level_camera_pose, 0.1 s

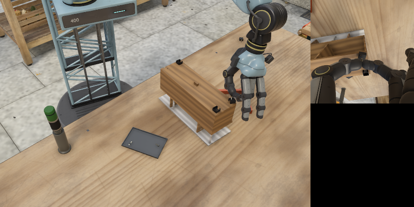R 267 684 727, -19 97 -12, 39 -4 -92, 0, tips 0 -13 159, 30 107 170, 0 8 161, -30 107 170. Base. Camera 1638, 0 71 71, 100 0 0
R567671432481597488539496408000t500500500i500500500m500500500r500500500 B500500500

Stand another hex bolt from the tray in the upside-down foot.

R567672432t500503498m500495497
